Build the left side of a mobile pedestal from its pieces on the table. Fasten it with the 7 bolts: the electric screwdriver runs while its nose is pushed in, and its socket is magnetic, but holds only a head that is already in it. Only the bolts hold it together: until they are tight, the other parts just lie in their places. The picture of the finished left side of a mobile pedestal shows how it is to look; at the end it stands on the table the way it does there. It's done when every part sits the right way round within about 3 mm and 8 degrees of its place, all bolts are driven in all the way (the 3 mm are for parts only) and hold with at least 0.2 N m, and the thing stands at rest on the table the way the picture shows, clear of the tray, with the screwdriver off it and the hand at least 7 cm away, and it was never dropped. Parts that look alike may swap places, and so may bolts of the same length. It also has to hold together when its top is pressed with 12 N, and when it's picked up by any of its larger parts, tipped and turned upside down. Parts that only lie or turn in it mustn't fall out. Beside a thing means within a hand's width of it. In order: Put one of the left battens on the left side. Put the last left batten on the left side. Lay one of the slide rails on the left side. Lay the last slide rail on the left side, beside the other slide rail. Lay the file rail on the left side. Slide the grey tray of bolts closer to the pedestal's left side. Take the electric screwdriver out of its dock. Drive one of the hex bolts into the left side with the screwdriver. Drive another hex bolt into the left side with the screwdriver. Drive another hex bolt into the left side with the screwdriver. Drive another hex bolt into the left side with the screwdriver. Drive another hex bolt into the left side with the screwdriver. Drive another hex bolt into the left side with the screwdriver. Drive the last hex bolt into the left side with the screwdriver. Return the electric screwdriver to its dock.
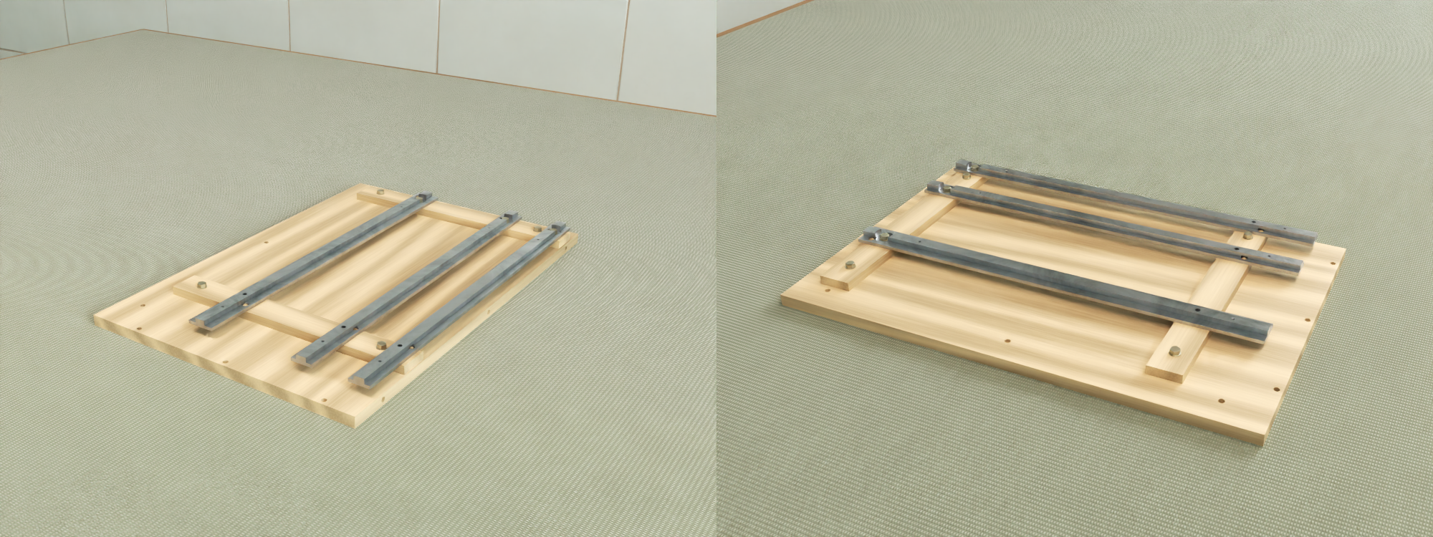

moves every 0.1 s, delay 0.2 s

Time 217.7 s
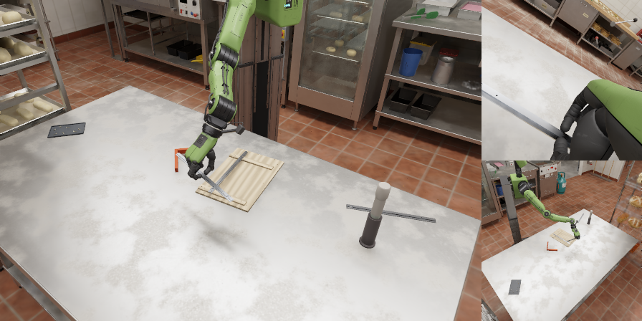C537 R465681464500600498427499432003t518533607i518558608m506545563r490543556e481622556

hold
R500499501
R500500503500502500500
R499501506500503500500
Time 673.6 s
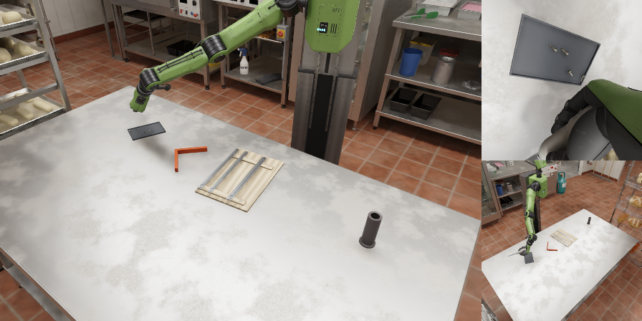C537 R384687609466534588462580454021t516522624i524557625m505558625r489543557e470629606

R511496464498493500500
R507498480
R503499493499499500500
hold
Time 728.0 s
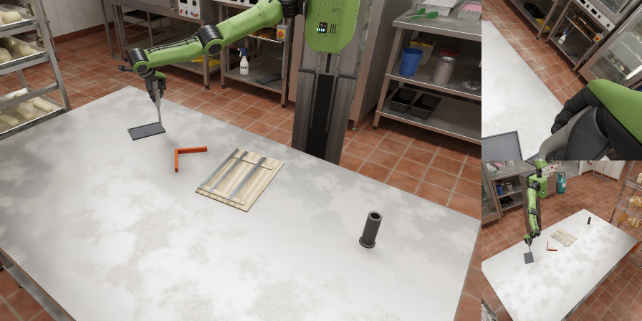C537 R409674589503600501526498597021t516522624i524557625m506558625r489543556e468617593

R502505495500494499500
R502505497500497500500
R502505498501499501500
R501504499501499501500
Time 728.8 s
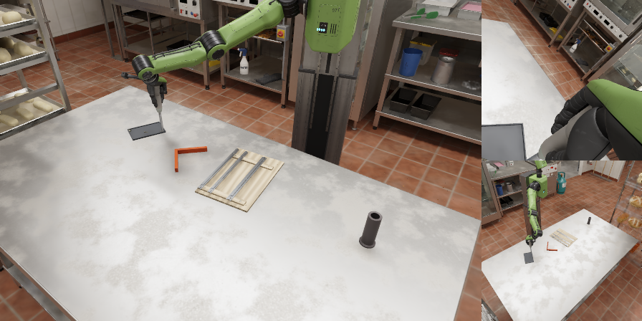C537 R409678586503600502517498599021t516522624i524557625m506558625r489543556e469621593

R498500499499497501500
R497500499499497501500
R497500499499496501500
R497500499499496501500
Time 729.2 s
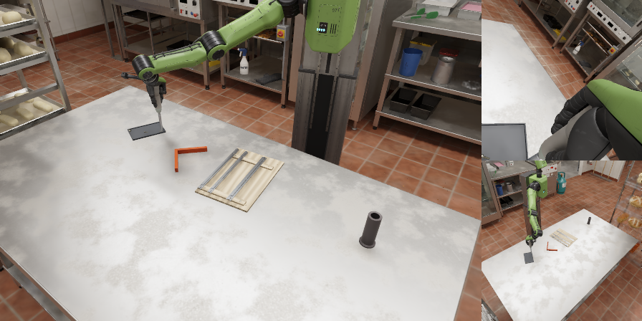C537 R409678586502600501513498599021t516522624i524557625m506559625r489543556e469622594

R497500499499495500500
R496500499499495500500
R495500499499495501500
R495500499499494501500
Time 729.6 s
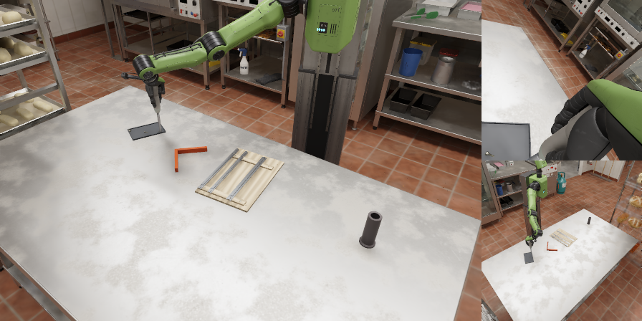C537 R407678586502600501506499600021t516522624i524557625m506559625r489543556e470623595

R495500499499494501500
R496500498499495501500
R496499498499495501500
R496499498499494501500
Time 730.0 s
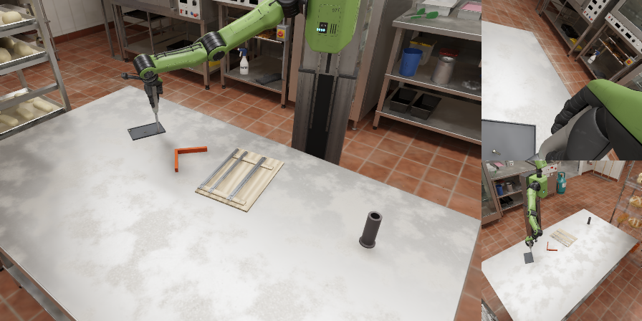C537 R405678585501600500498500600021t516522624i524557625m506559625r489543556e470623596

R495500499499494501500
R495500499499495501500m500491496
R496500499499495501500
R496500498499495501500
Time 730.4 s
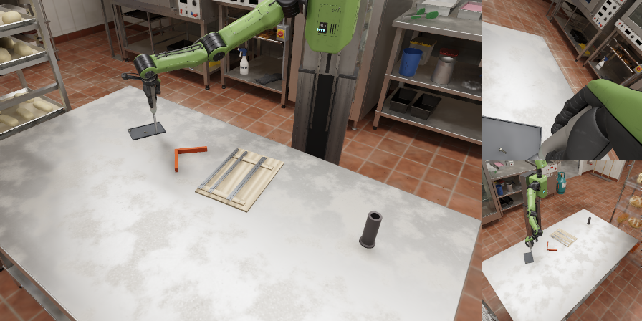C537 R403678585500600499490501600021t516522624i524557625m506559625r489543556e470624597

R496500498499494501500
R496500498499494500500
R496500499499495500500
R495500498499495501500
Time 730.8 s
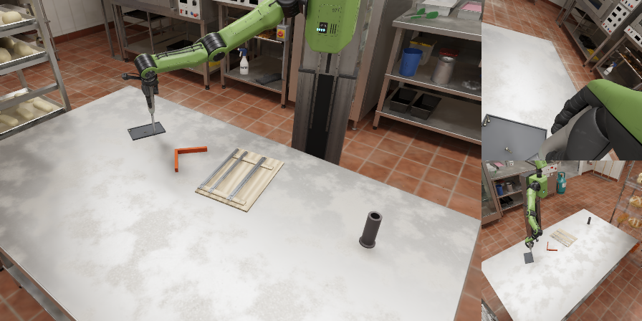C537 R401678584500600498482502598021t516522624i524557625m507559625r489543556e470625598

R495500498500494501500
R496500498500494501500
R496500498499495501500
R495500498499495500500
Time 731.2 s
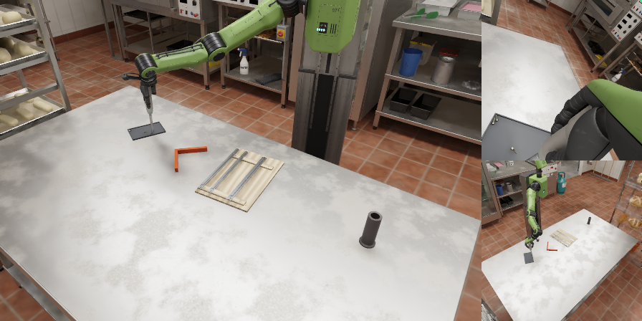C537 R400678583499600498474502597021t516522624i524557625m507559625r489543556e470625599

R495500498499495500500
R495500498500495501500
R496500498500494501500
R495500498500494501500
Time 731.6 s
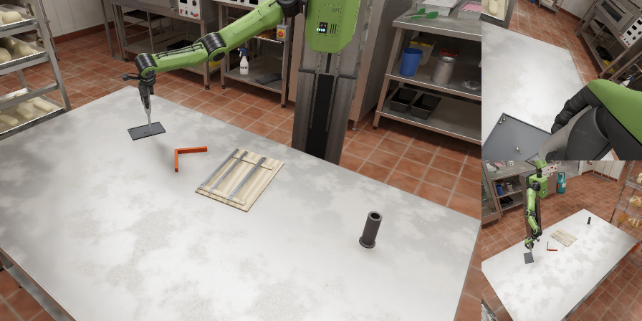C537 R398678583499600497468503595021t516522624i524557625m507559625r489543556e470625599

R495500498499495501500
R495500498499495501500
R495500498500494500500
R495500498500494500500
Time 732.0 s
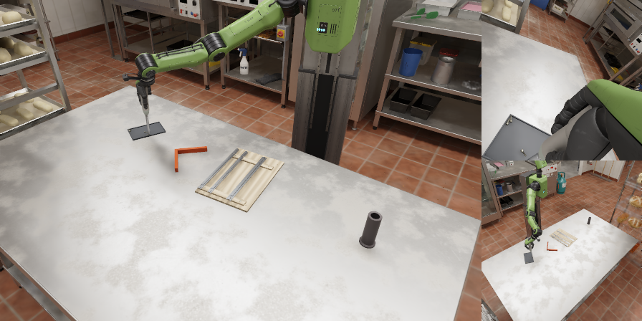C537 R396678582499600496460503592021t516522624i524557625m507559625r489543556e470625600

R495499498500495501500
R495499498500495501500
R495499498500495501500
R495500498500495501500
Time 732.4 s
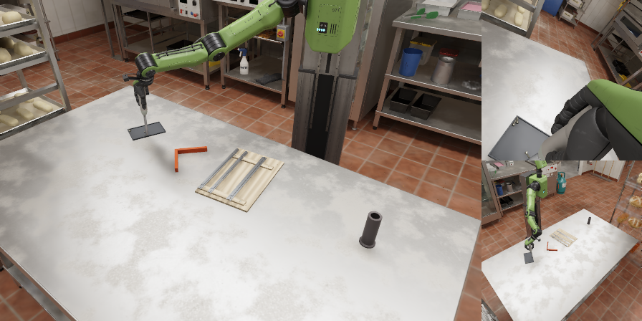C537 R393678581499600496453503588021t516522624i524557625m507559625r489543556e470625600

R495500498500494500500
R495500498500494500500i498493498
R495500498500495500500
R495500497500495501500m499490495
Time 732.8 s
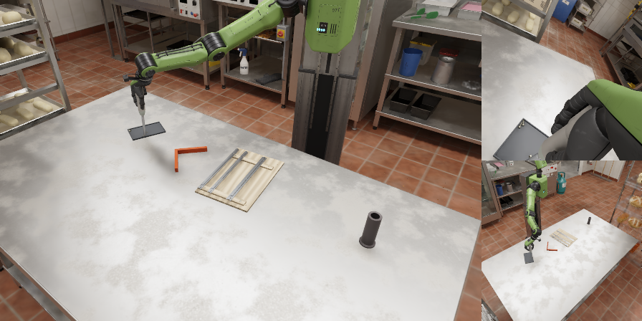C537 R391678580499600496446503584021t516522624i524557625m507559625r489543556e469625600

R495500497500495501500i499493497
R496500497500494501500
R496500498500495500500
R495500497500495500500
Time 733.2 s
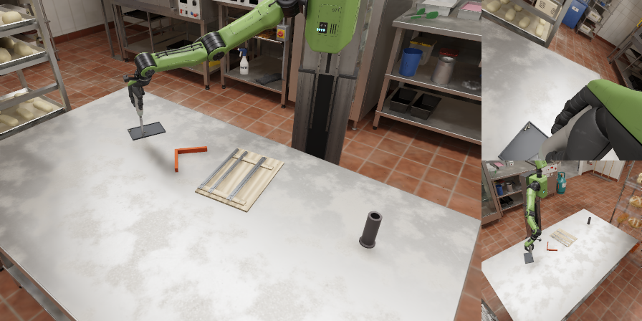C537 R389678579499600496439503579021t516521624i524557625m506558625r489543556e469625601

R495500497500495501500
R495500497500494501500
R495500498500494501500
R495500497500494501500m500491496
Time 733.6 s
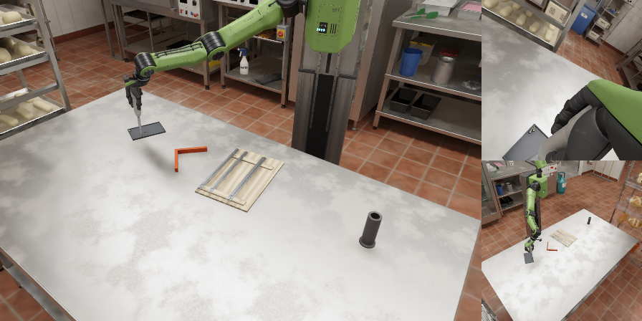C537 R387678578499600496433502574021t516521624i524557625m506558625r489543556e469624600

R496500497500495501500
R496500498500495500500
R495500498500495500500
R495500497500495501500
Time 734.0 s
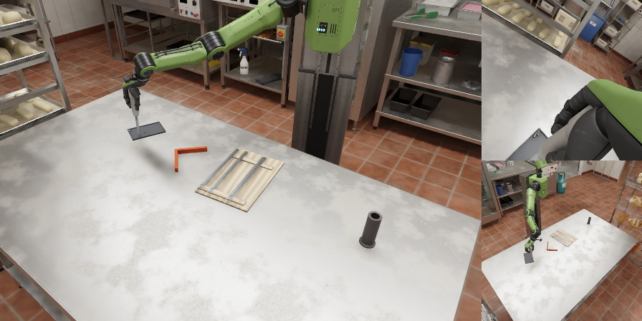C537 R385678577498600496428502569021t516521624i524557625m507559625r489543556e469624600

R496500497500495501500
R497500498500496500500
R497500498500497500500
R497500498500497501500
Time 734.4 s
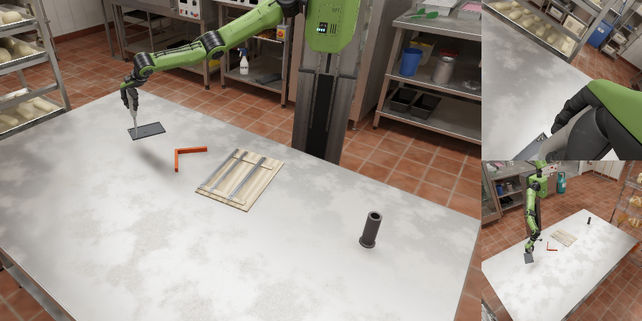C537 R384678576499600496423502564021t516521624i524557625m507559625r489543556e469623599

R498500498499498501500
R499499498
R500497499
R500495499500499500500
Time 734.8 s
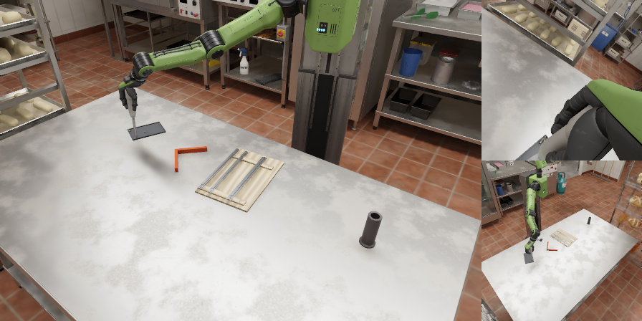C537 R383678576498600495421501562021t516522624i524557625m507559625r489543556e469623599

R499492500501499500500
R498490501501497500500
R497490502502496500500
R495491502502495500500
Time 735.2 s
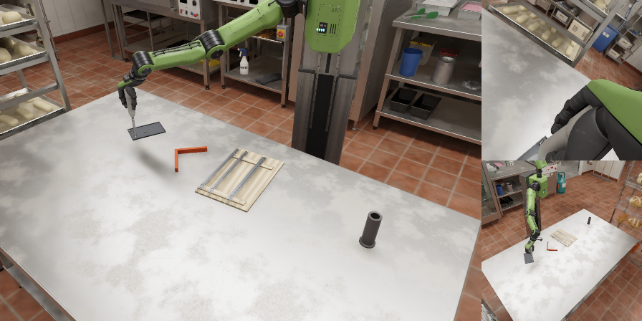C537 R382676576498600497420501560021t516522624i524557625m507559625r489543556e468622599

R495492503502495500500
R497494502
hold
R500498500500499500500
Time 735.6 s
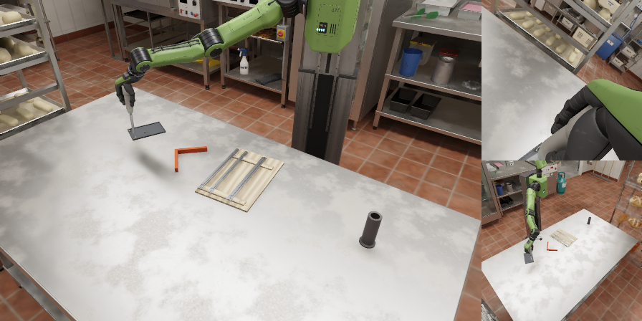C537 R380673577499600499417499555021t516522624i524557625m507559625r489543556e467621600

hold
hold
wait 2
Rm499490496
hold
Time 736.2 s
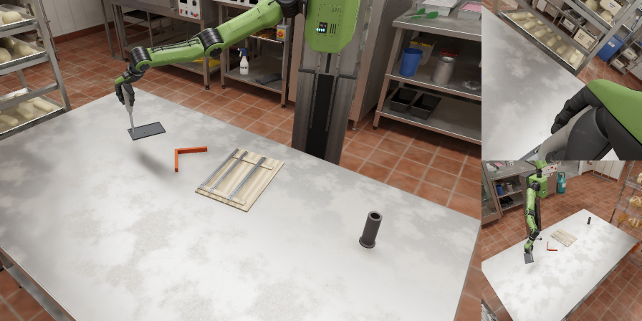C537 R380673577499600499416499554021t516522624i524557625m506558625r489543556e467621600

Rm499490495
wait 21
R501498500501499499500
R501498501502497499500
R501497501502496499500
R501497501503496499500
R501498501503495499500
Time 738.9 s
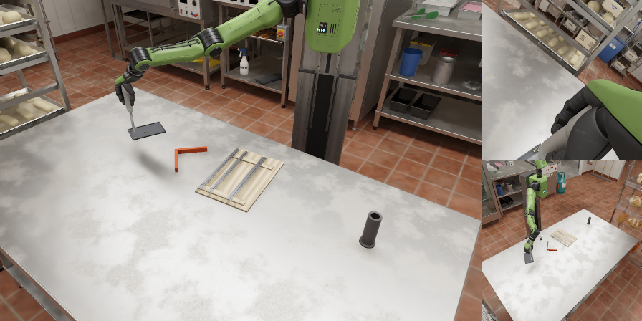C537 R380673577500600502414499552021t516522624i524557625m506558625r489543556e467621600

R502499501504494499500
R502499502505492498500
R502499502507490498500
R503499503509487497500
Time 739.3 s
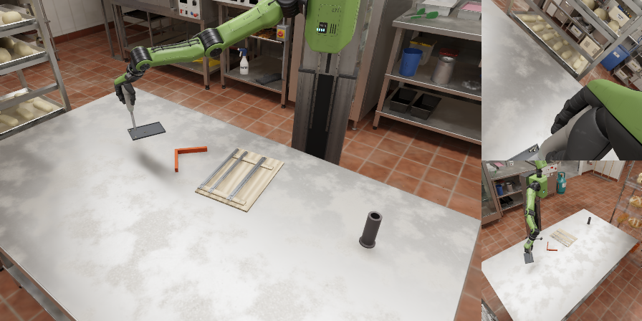C537 R381673578502600508410498544021t516522624i524557625m506558625r489543556e467621601

R504500502510485497500
R504501503511485496500
R504502503511485496500
R504502503511485496500
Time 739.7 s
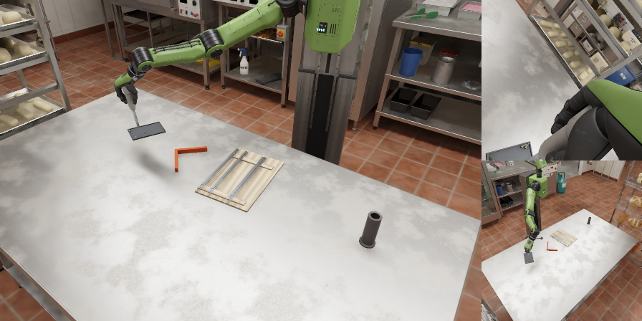C537 R382673580503597522403498524021t516522624i524557625m506558625r489543556e468623603

R505503503511484496500
R505503502511484496500
R505503502511485497500
R505503503511485497500
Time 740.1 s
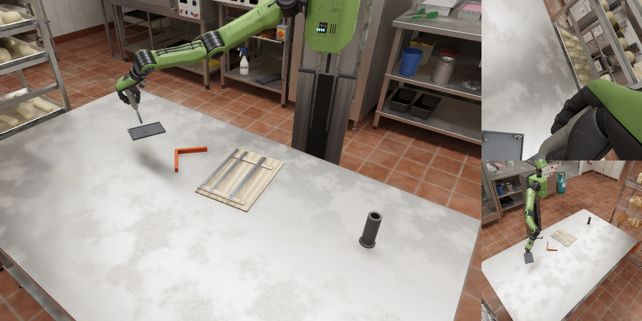C537 R384675582502592539400501502021t516522624i524557625m506558625r489543556e469625605

R506503504512485496500
R505503504512485496500
R505503503512485496500
R505504503512485496500
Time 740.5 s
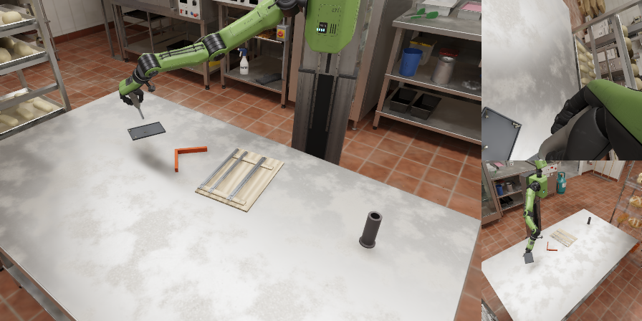C537 R385676584496584554402508481021t516522624i524557625m506558625r489543556e470628607

R506504503512485496500
R505505504512485497500
R505504505512486497500
R505504505512486496500
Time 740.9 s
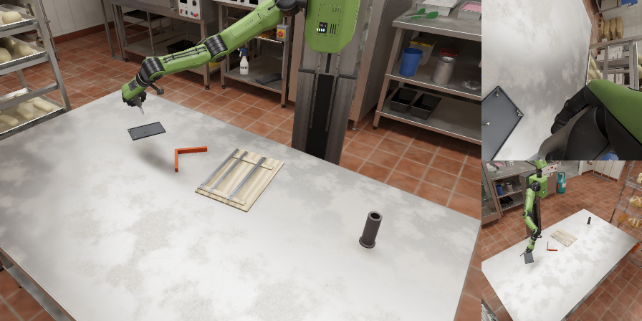C537 R387678586487574566409518462021t516522624i524557625m506558625r489543556e471631610

R505504504512485496500
R505504504512485497500
R505504505513485497500
R505503504512486497500
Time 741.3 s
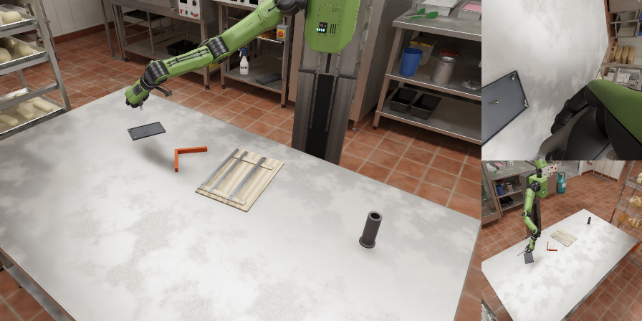C537 R388680588475562574420530448021t516522624i524557625m506558625r489543556e473633614

R505503504512486497500
R505504504513486497500
R505504505513485497500
R505504505513486497500
